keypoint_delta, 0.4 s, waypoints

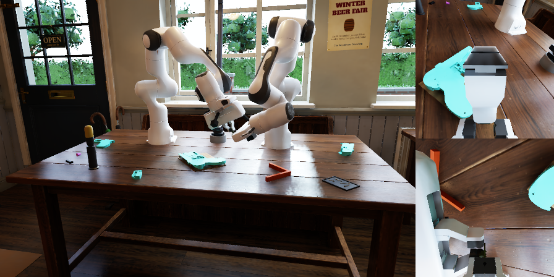R 101 295 1301, 46 89 -9, -73 43 54, 0. L 124 316 1291, -71 45 54, 51 -19 84, 18. Camera 474, -1 25 97, 100 2 0

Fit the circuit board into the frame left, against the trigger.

R500500500 L512498493499500500499500500
